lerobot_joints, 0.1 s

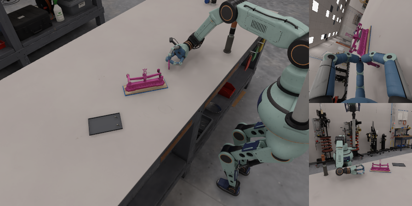R joints 17 74 64 79 94 36, 563 61 61, 10 99 -8, -7 -8 -99, 7, tips 0 -11 131, 10 5 131, -10 4 132. Torso joints 253. Base. Camera -11 951 836, 42 -55 -73, -80 -60 -1
{"j1.pos": 17.4, "j2.pos": 73.7, "j3.pos": 64.3, "j4.pos": 79.3, "j5.pos": 94.1, "j6.pos": 35.7, "grip.pos": 5, "thumb_x.pos": 0.0, "thumb_y.pos": -11.4, "thumb_z.pos": 131.1, "index_x.pos": 10.4, "index_y.pos": 4.6, "index_z.pos": 131.5, "middle_x.pos": -10.1, "middle_y.pos": 4.4, "middle_z.pos": 131.7, "t1.pos": 253.1, "forward.pos": 0.0, "left.pos": 0.0, "turn_left.pos": 0.0}

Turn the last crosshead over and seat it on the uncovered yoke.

{"j1.pos": 17.9, "j2.pos": 74.2, "j3.pos": 63.5, "j4.pos": 78.9, "j5.pos": 94.5, "j6.pos": 36.0, "grip.pos": 0, "thumb_x.pos": 0.0, "thumb_y.pos": -10.4, "thumb_z.pos": 130.8, "index_x.pos": 5.4, "index_y.pos": 4.5, "index_z.pos": 128.5, "middle_x.pos": -7.0, "middle_y.pos": 4.5, "middle_z.pos": 130.2, "t1.pos": 253.0, "forward.pos": 0.0, "left.pos": 0.1, "turn_left.pos": 0.0}
